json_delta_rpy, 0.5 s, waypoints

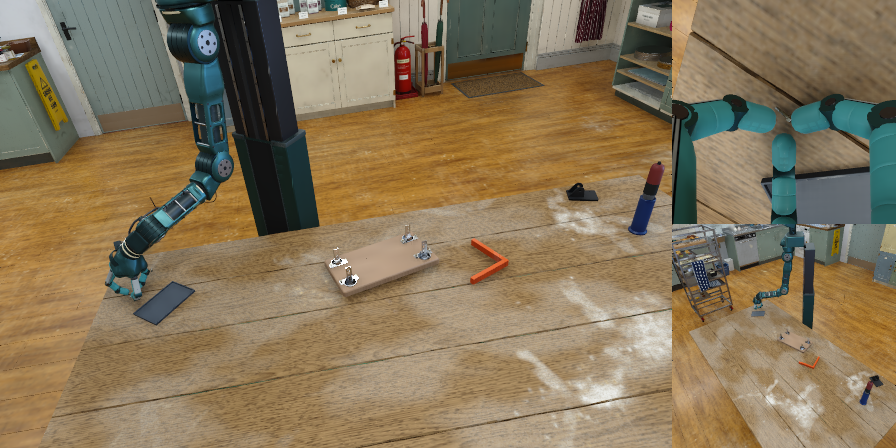R 463 -104 11, 17 -18 -97, -64 73 -24, 15, tips 0 -16 137, 13 8 137, -13 8 136. Base. Camera 907 1019 870, -66 -50 -56, -54 83 -11

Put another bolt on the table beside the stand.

{"arm": {"position": {"x": 0.2, "y": -1.6, "z": -11.2}, "rotation": {"roll": -0.1, "pitch": 0.0, "yaw": -0.6}, "grip": 0.09, "thumb": {"thumb_x": 0.0, "thumb_y": 1.5, "thumb_z": 0.0}, "index": {"index_x": -1.1, "index_y": -0.4, "index_z": -0.2}, "middle": {"middle_x": 1.0, "middle_y": -0.4, "middle_z": 0.0}}}
